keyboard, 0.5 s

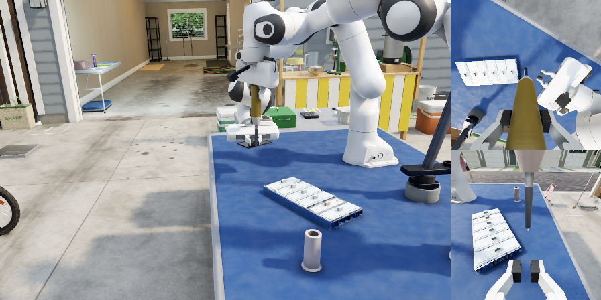R 96 410 1270, 5 29 -96, -100 -1 -6, 11. L 98 216 1200, -1 100 1, -49 -1 87, 35. Camera 1322, -1 33 95, 100 3 0

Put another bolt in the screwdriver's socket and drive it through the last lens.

R> d17 f23 w115 i18 q2 j5 z4 L> d31 f28 s95 x10
